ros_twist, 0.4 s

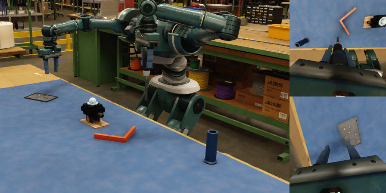R 423 -412 899, -1 0 -100, 96 29 -1, 53. L 374 330 1067, 1 1 -100, -25 -97 -2, 34. Base. Camera 1268 1432 1377, -60 -74 -30, -78 62 2

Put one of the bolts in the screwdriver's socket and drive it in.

right_twist: {linear: {x: 0.130, y: -0.065, z: -0.106}, angular: {x: 0.00, y: -0.02, z: -0.60}}
right_gripper: {position: 0.009}
left_twist: {linear: {x: 0.080, y: -0.205, z: -0.012}, angular: {x: 0.00, y: 0.01, z: 0.96}}
left_gripper: {position: 0.000}
cmd_vel: {linear: {x: 0.000, y: 0.000}, angular: {z: 0.000}}
